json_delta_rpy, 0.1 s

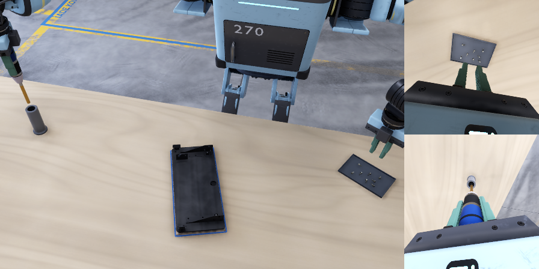R 401 -711 269, 0 0 -100, -91 -41 0, 35. L 351 382 121, 0 0 -100, 52 86 0, 19. Base. Camera 1185 43 959, -67 -15 -72, -23 97 1

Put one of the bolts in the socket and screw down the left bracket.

{"right": {"grip": 0.23}, "left": {"grip": 0.14}}
